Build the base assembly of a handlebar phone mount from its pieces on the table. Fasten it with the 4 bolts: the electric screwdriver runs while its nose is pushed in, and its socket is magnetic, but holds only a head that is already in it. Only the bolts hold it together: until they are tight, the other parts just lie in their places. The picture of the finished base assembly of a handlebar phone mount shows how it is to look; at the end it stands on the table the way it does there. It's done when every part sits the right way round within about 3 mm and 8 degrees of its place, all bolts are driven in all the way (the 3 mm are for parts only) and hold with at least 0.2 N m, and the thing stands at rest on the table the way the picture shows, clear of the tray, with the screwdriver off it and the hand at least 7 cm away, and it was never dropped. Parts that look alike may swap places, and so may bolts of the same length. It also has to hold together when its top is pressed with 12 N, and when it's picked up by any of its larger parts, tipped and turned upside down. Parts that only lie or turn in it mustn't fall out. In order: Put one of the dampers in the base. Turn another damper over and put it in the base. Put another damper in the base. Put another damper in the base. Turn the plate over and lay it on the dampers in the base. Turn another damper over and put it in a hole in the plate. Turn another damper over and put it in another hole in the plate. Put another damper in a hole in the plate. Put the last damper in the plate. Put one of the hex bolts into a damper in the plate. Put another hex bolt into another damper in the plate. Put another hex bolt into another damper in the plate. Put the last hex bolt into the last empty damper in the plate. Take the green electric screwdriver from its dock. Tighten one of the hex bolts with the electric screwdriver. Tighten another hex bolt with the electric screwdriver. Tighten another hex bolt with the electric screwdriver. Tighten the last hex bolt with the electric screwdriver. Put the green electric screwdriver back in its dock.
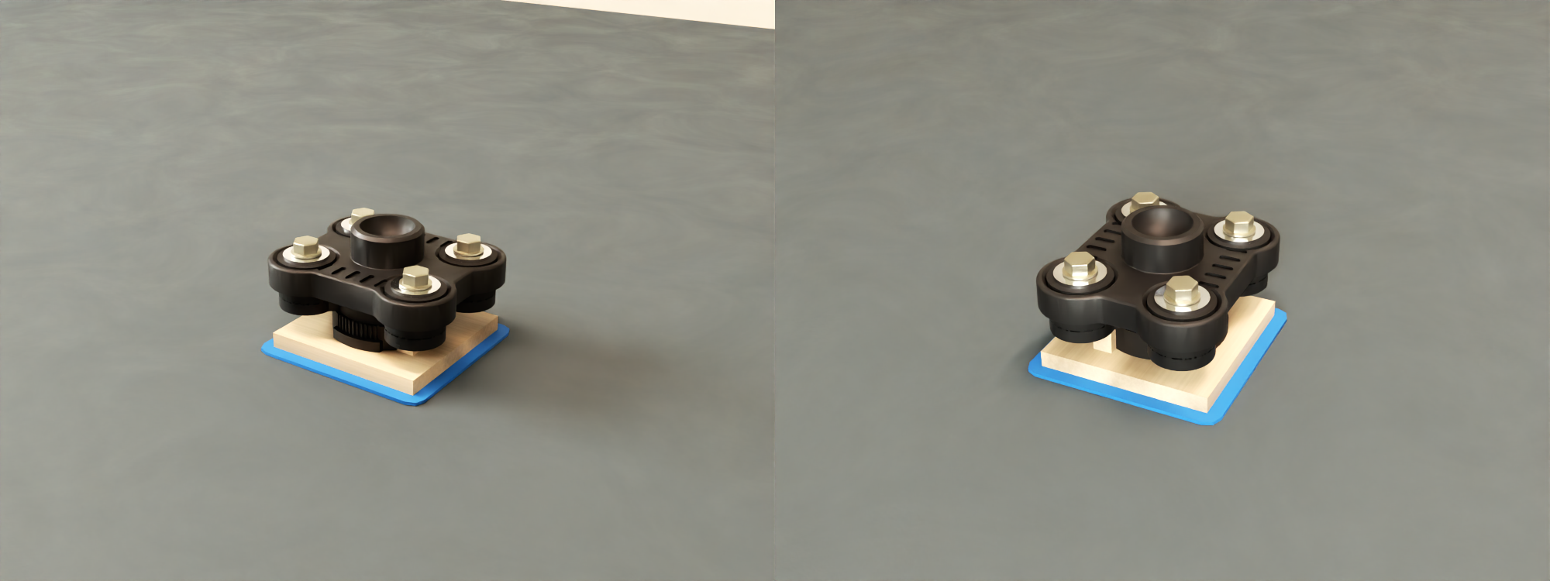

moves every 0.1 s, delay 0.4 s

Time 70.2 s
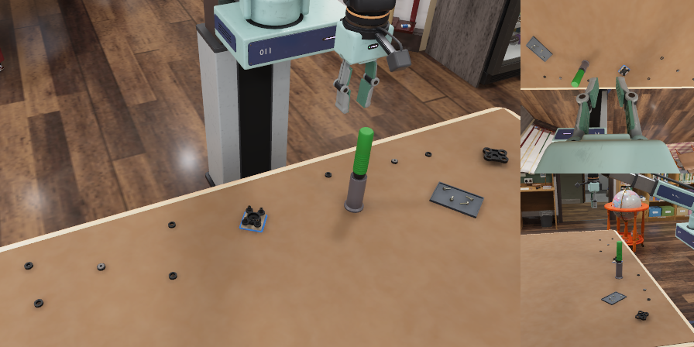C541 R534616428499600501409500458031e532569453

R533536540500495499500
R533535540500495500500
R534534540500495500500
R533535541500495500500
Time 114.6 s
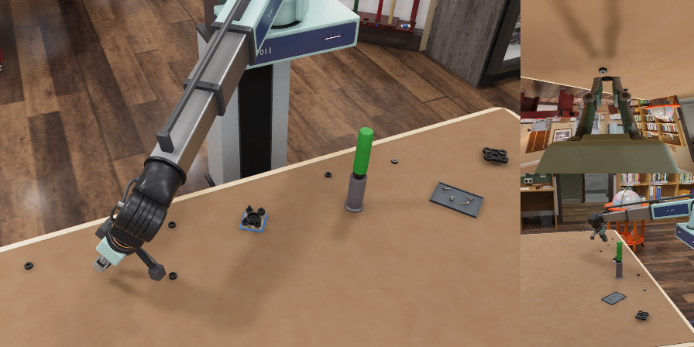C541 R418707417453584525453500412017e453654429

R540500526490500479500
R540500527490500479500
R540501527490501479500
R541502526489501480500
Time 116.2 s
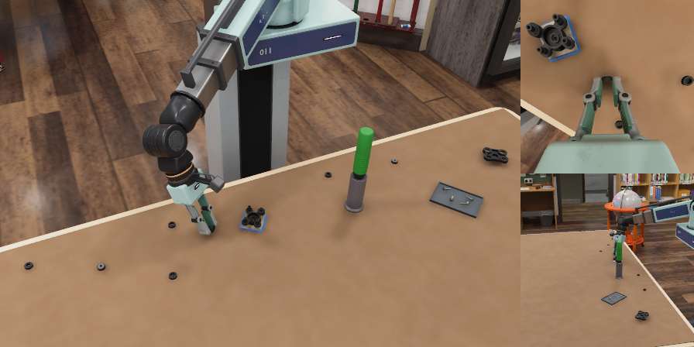C541 R465714448533593483453501412017e457655481

hold
R501501500
hold
hold
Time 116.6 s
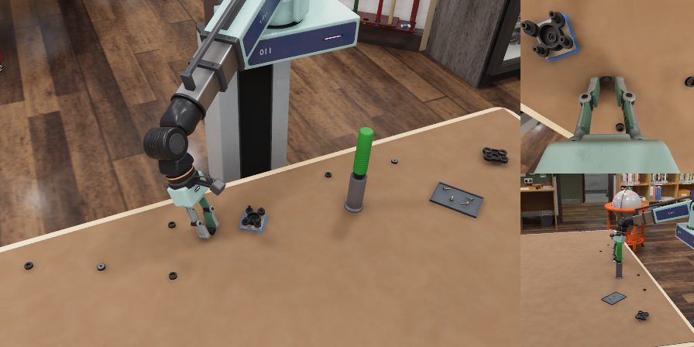C541 R466715448533593483453501412033e458656481

hold
R501501500501500501500
R501499499503500505500
R502498499506500510500
R502497499508500515500
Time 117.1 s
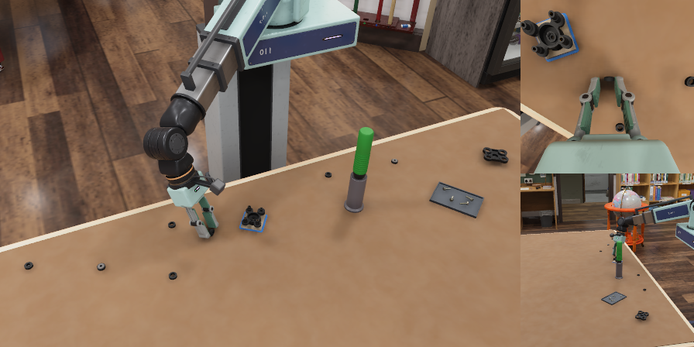C541 R465715448533593483453501412025e458656481

R502497499510500518500
R502497499510500519500
R502498499510500519500
R503499499510500519500
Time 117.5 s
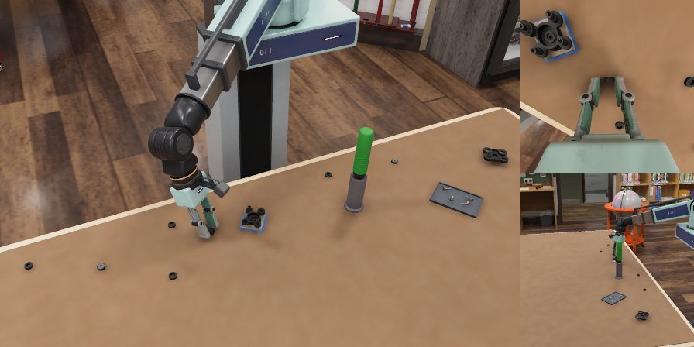C541 R466714448526596487453501412025e460655480

R504499499510500520500
R504499498511500520500
R504500498511500520500
R503500498511500520500
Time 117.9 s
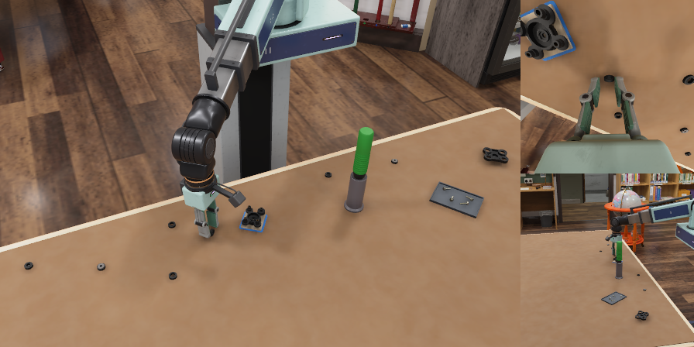C541 R467714447503600499452501412025e471652474

R503500499510500520500
R503500499510500520500
R503501499510500519500
R503501498511500519500
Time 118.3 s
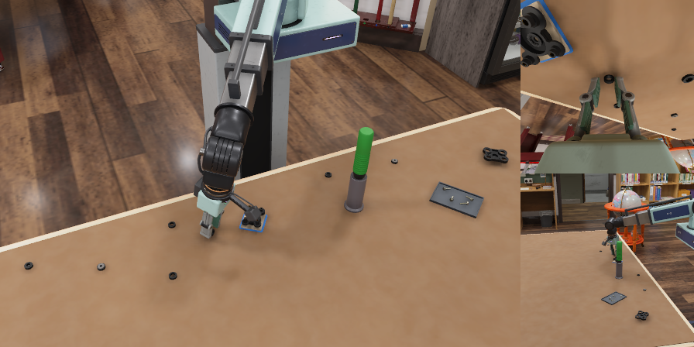C541 R469713447479597512452501412025e483652467

R503502498511500520500
R503502498511500520500
R504502499510500520500
R504501499510500520500
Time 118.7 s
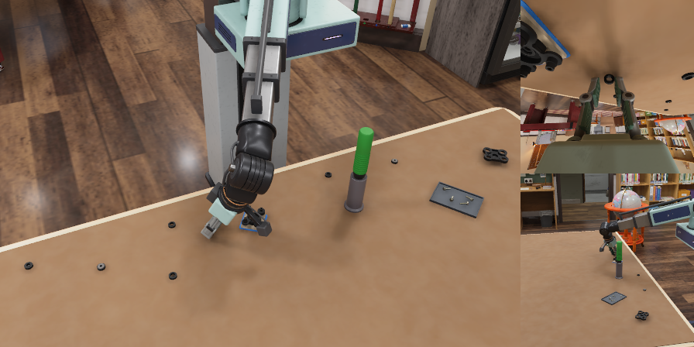C541 R470714446457587523452500412025e495657460

R503501499510500520500
R502502499511500519500
R501502499511500519500
R502502499510500518500
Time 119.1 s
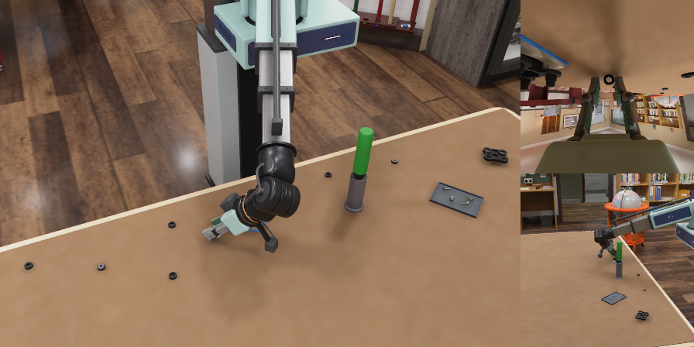C541 R471714445438571533452500412025e505665453

R502502499508500516500
R501502500505500510500
R500501500503500505500
R500500501
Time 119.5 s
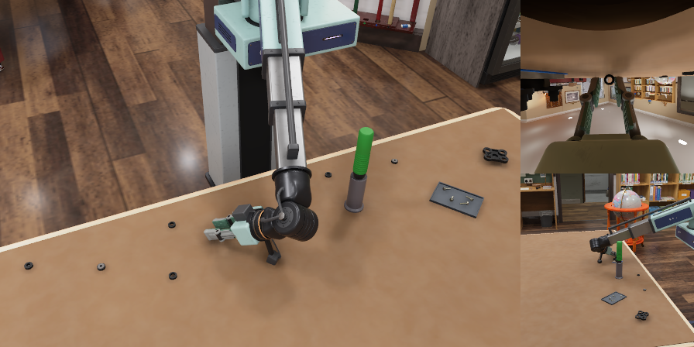C541 R472715445423549541453500412025e513676448

hold
hold
hold
hold
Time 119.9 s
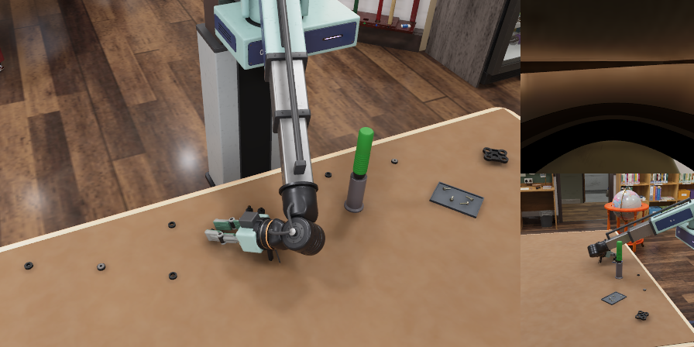C541 R473716444418537544453499412025e517684445

hold
hold
hold
hold
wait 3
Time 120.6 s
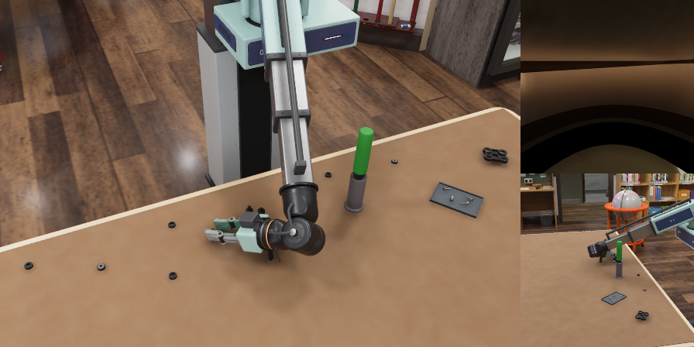C541 R473716445418537544453500412025e517684445

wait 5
R498500499500504500500
R497499498500507500500
R496500498500507500500
hold
R499500499
hold
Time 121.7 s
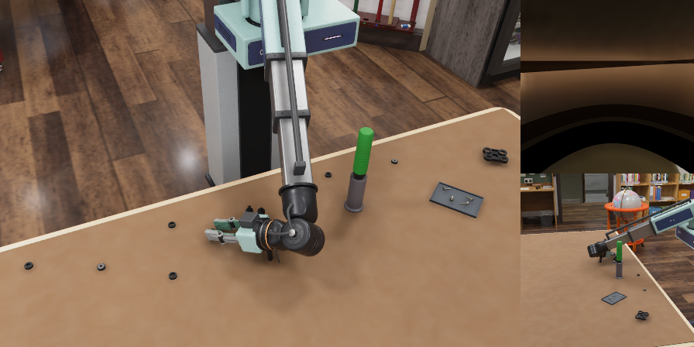C541 R473716444419537546451499413025e517684445

R500500499500500500486
R500500500
hold
hold
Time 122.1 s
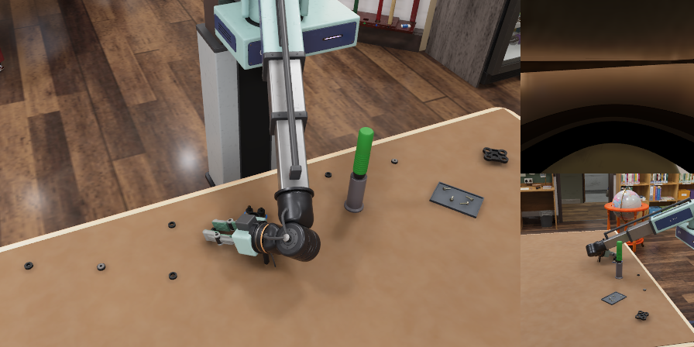C541 R472716444421537549447499415025e514684442

hold
hold
hold
hold
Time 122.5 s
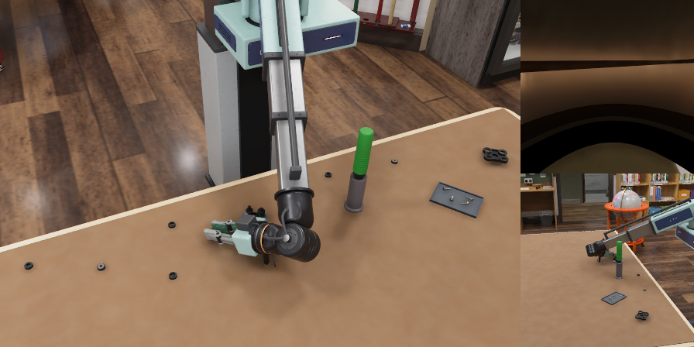C541 R472716444421537549447499415017e514684441

R500499500499500499500
R500498500497500495500
R499497501493500490500
R499497501491500485500
R498497501489500482500
R498498501488500481500
R498498501487500481500
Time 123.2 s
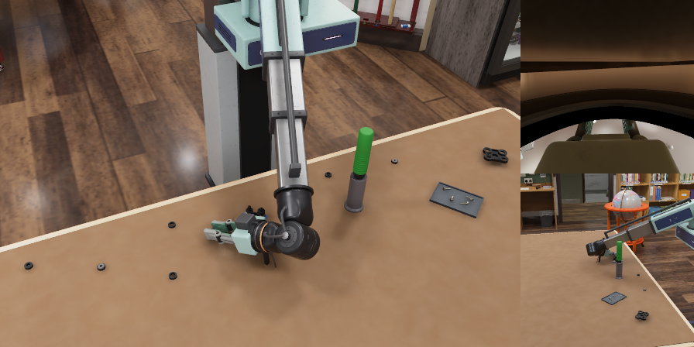C541 R472716444423540549447499415017e514683442

R498499501488500480500
R498498501488500480500
R498499501488500480500
R497499501487500481500
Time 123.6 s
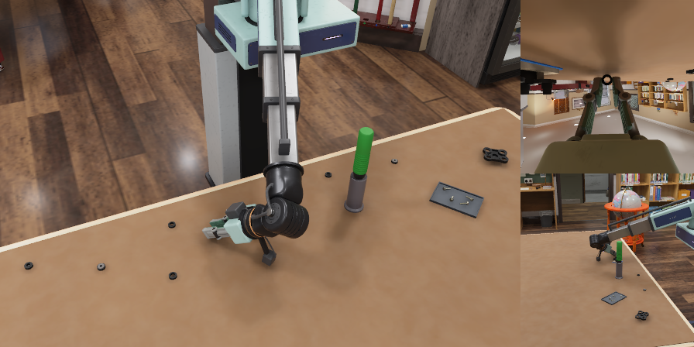C541 R471714444434562542446500416017e509672446

R497500501487500481500
R497500501488500481500
R497500501488500481500
R498500501488500480500
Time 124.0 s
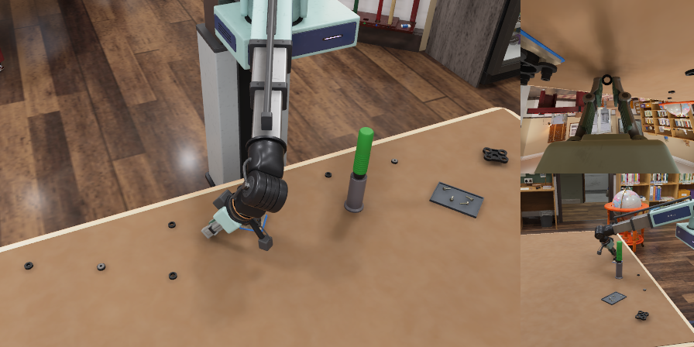C541 R470714445451581532446500416017e500662453

R498501502488500480500
R498502502488500481500
R498504501489500483500
R498505501490500486500
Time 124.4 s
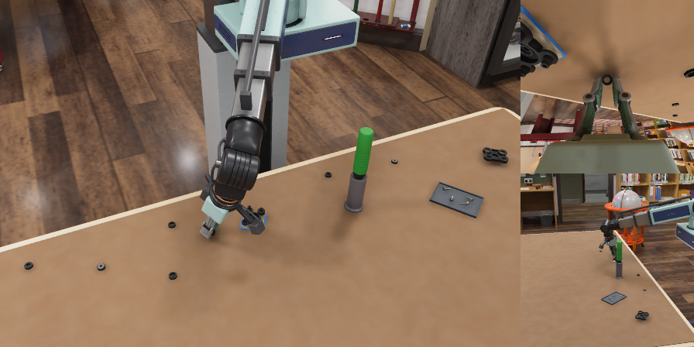C541 R468713446472594519446500416017e489655461

R499504500493500491500
R499502500497500495514
R500501500499500498508
R500501500
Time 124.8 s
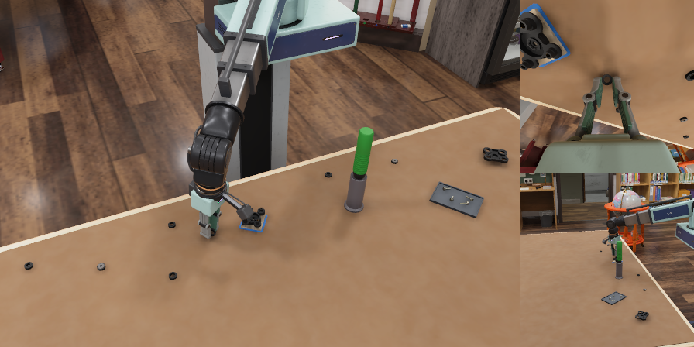C541 R467714446494600505446501416017e478652469

hold
hold
hold
hold
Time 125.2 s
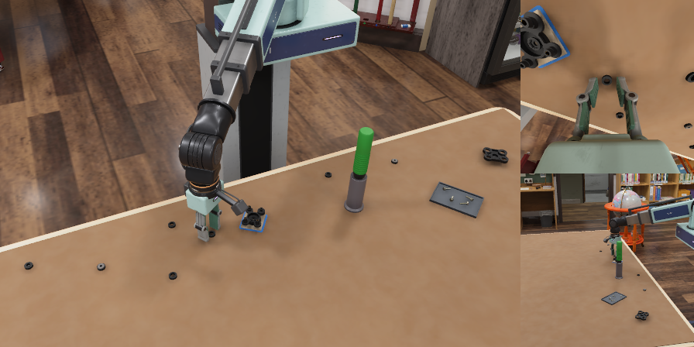C541 R467715447500600501446501416030e474653472

hold
hold
R501501499
R502502498
R503502498
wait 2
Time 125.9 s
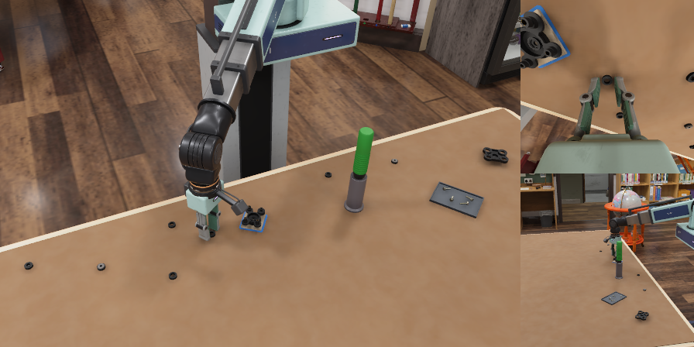C541 R467715447500600500446501416025e474653472

hold
hold
hold
hold
hold
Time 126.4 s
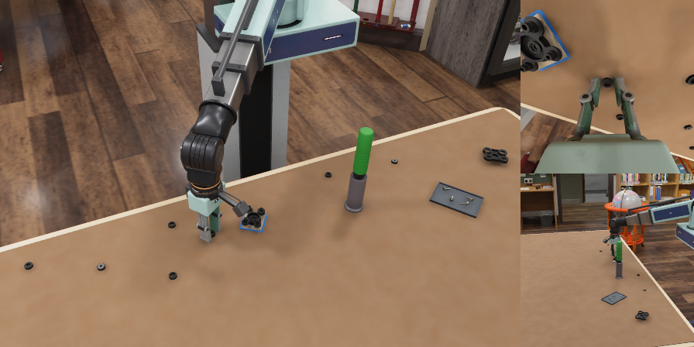C541 R468716446500600500446501416025e475653471

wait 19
R500500500500500500486
hold
hold
hold
hold
hold
hold
R500496500
R500490500
R505481502500502500500
R514473506501504500500
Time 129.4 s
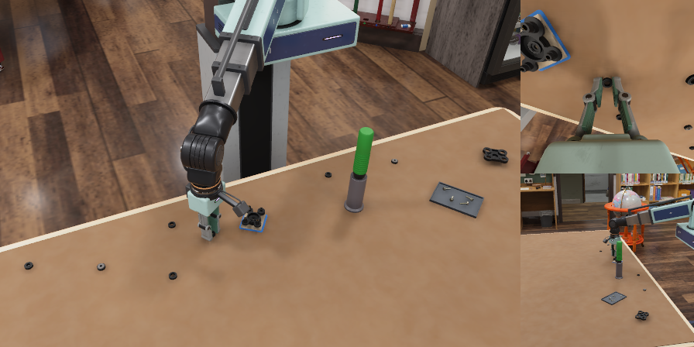C541 R468716446500600500446501416017e475653471

R528470510500508500500
R542473514500511500500
R547484515500512500500
R542496513501511500500
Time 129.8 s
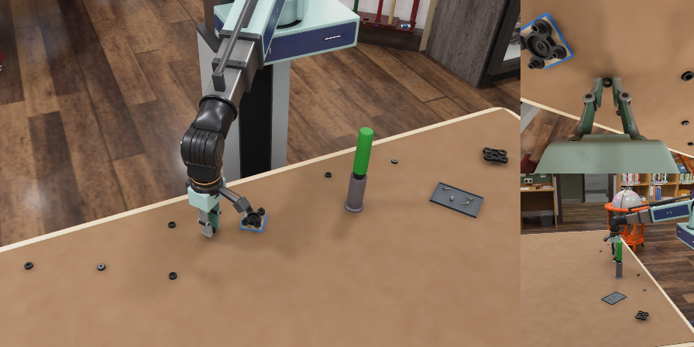C541 R469711446500600501445501416017e475651472

R528507509501508499500
R515513504
R505512501
hold
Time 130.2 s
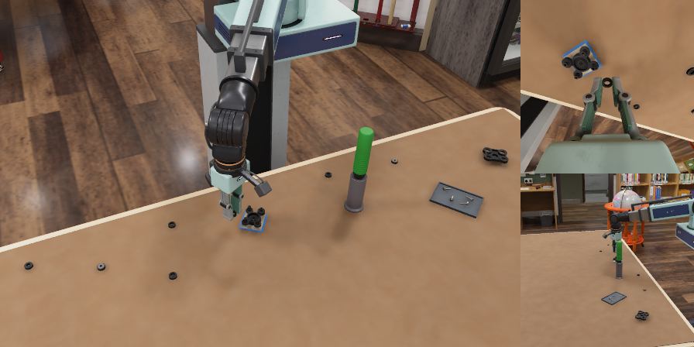C541 R482703451499600501435500424017e486643476

hold
R500501500
hold
hold
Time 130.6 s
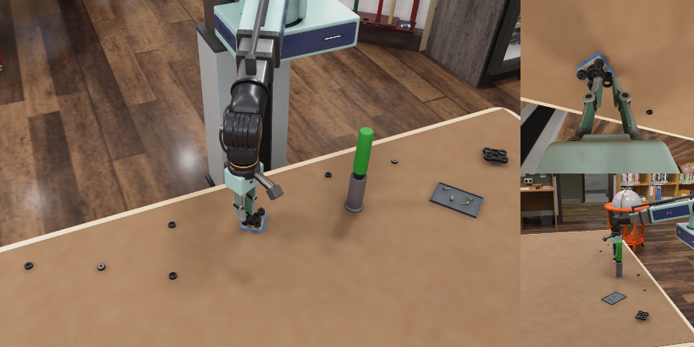C541 R488707453500600501431501427017e492645478

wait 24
R499501500
R498502500
R498504500499500500500
R499505500
R500506500
R500505500
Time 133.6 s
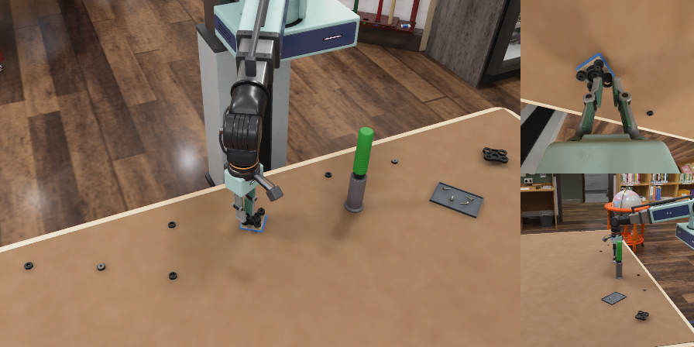C541 R487707453500600501431501427017e491646478

R500504500
hold
hold
hold
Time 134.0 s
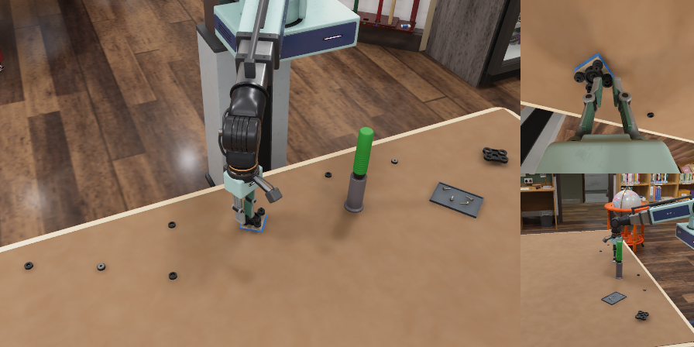C541 R487709453500600501431501427017e491647479

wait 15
R500500500500500500514
R500500500500500500507
hold
hold
hold
hold
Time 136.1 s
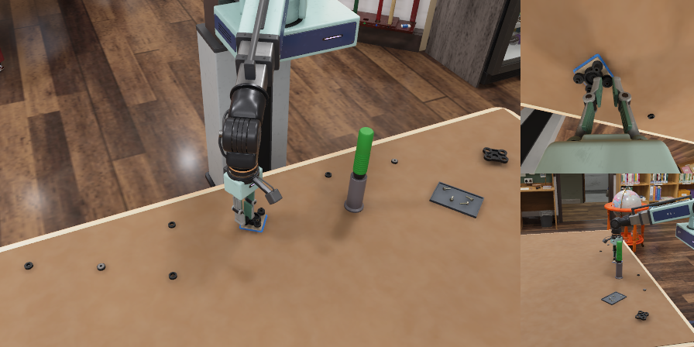C541 R487710453500600500431500427017e491648479

hold
hold
hold
hold
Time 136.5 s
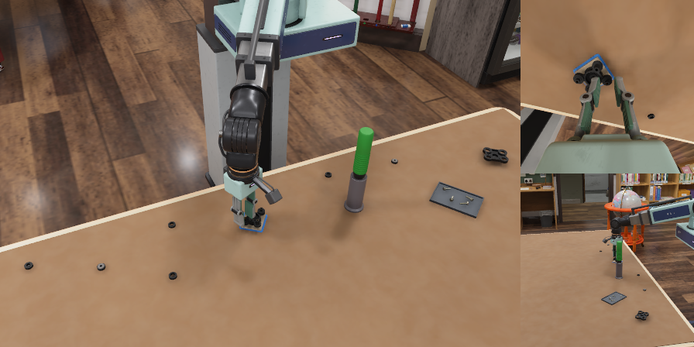C541 R487710453500600500431500427024e491648479

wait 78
R500499500
R500494500
R499486500
R497475500
R489472501500500500504
R473483501
R457498501
R446510500
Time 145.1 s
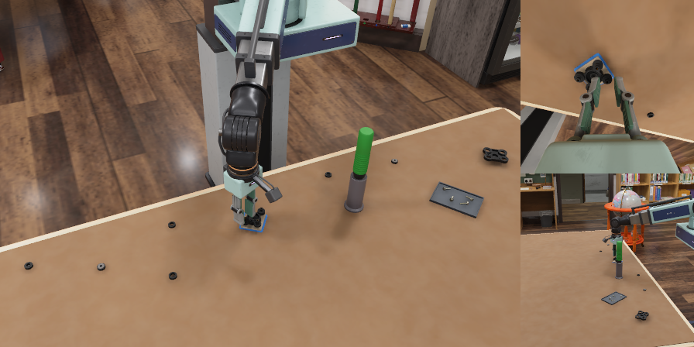C541 R487708453500600500431501427024e491647479

R441514500
R440515501
R441514502500500501500
R444512503
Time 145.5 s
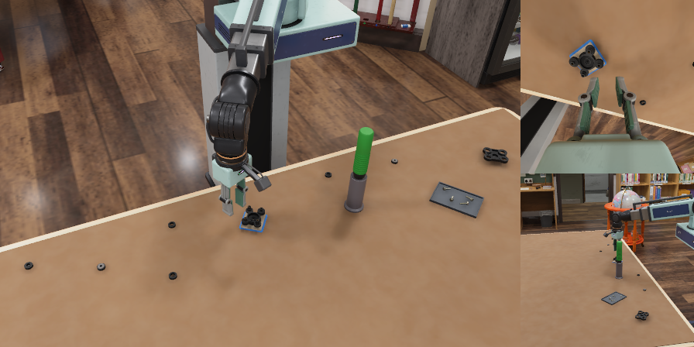C541 R479702453500600500431501427028e485641479

R452510503
R465508502
R478506500
hold
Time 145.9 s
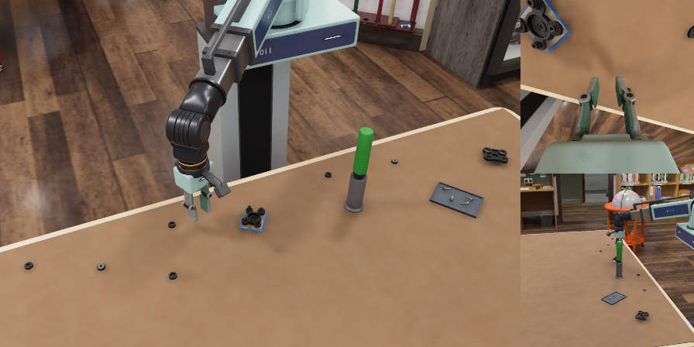C541 R458707453501600501431501427028e467646478

R496501500
hold
hold
hold
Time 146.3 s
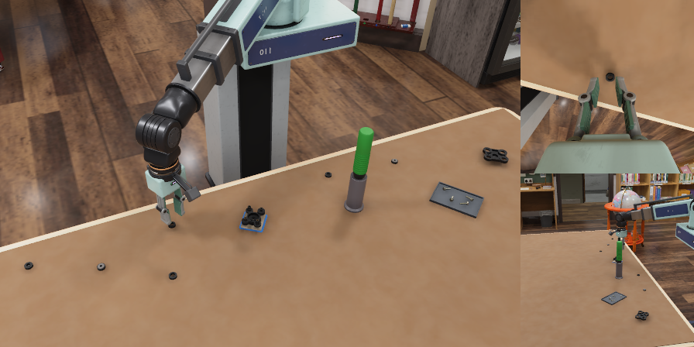C541 R445710454501600500431501427028e455648478

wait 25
R500503499
R500506499
R500509498
R501511499
R501511499
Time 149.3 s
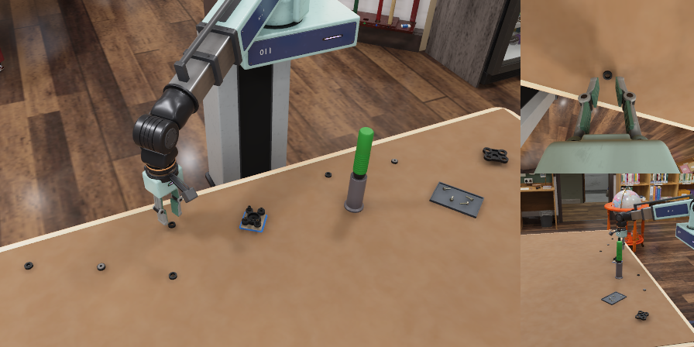C541 R444710454500600501431501427028e455649478

R501510499
R501507499
hold
hold
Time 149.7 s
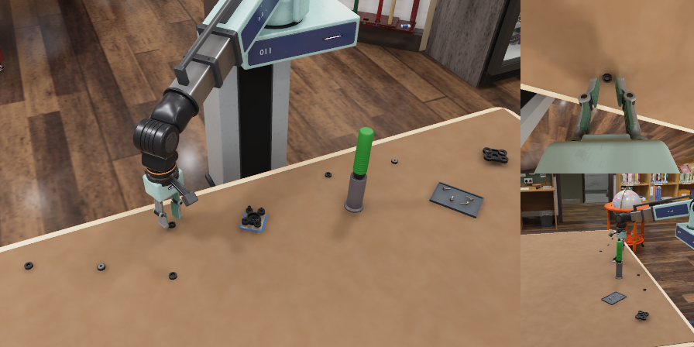C541 R444713454500600501431501427028e455651477

R500501500500501500483
hold
hold
hold
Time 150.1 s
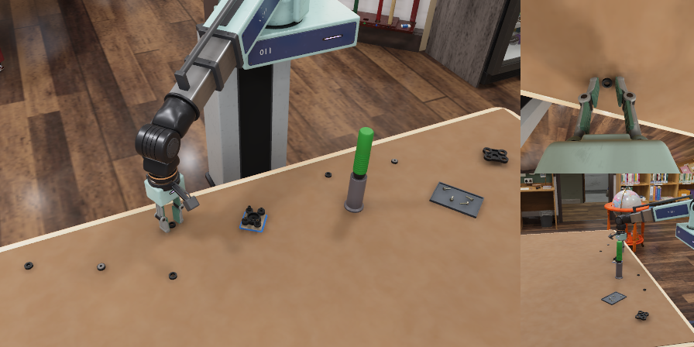C541 R444715453500600501431501427028e455653477

R500500500
hold
hold
hold
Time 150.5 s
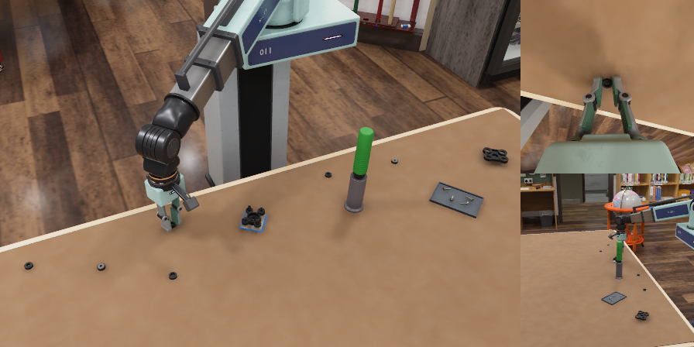C541 R444716453500600501431501428017e455653477

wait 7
R500496500
R500490500
R504482501
R509475502
R522475505
R537481509
R549488511
R555490511
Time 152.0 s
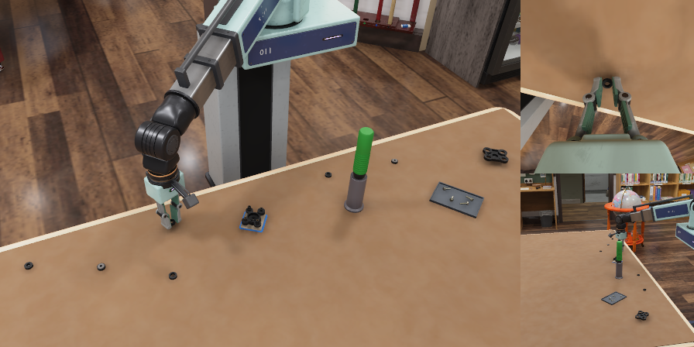C541 R444713453500600501431501428017e455651477

R556490510
R556490509500499499500
R556490509
R556491509
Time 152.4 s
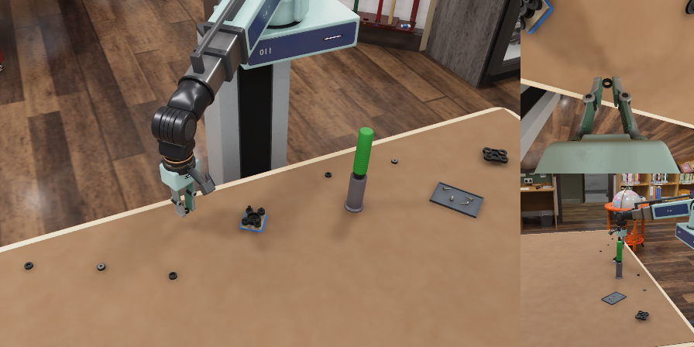C541 R455705456500600501431500428017e465644481

R548499509501500499500
R535509506
R519516504
R508517502
